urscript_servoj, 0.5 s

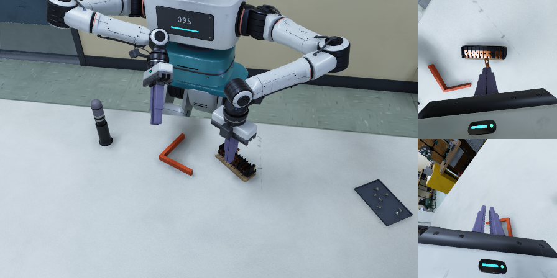R joints 107 18 -105 131 -137 81 -17, 454 23 173, 75 25 -61, -33 -66 -67, 12. L joints 104 55 -107 106 -81 81 -153, 445 259 82, -1 -6 -100, 36 93 -6, 0. Torso joints 271. Base. Camera 1229 467 961, -67 -24 -70, -33 94 0
servoj([1.8649, 0.3190, -1.8240, 2.2875, -2.3848, 1.4070, -0.3025]) # right
rq_move(231) # right
servoj([1.8132, 0.9656, -1.8649, 1.8449, -1.4134, 1.4131, -2.6650]) # left
rq_move(255) # left
set_torso([0.271])
set_base([0.000, 0.000, 0.0000])

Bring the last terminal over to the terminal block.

servoj([1.8653, 0.3186, -1.8237, 2.2875, -2.3837, 1.4075, -0.3026]) # right
servoj([1.7714, 0.9810, -1.8922, 1.8800, -1.5162, 1.3860, -2.8036]) # left
set_base([0.000, 0.000, 0.0003])
